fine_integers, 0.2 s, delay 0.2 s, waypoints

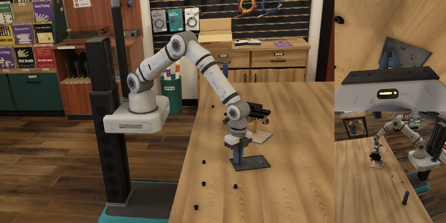R 556 -371 24, 0 0 -100, 76 65 0, 11. Base. Camera 529 -1617 758, -19 91 -38, 98 18 -7
55572,-37117,2378,13205,28504,34,1088,0,0,0

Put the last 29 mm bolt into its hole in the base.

55572,-37117,1978,13371,28548,154,1088,2,-8,8
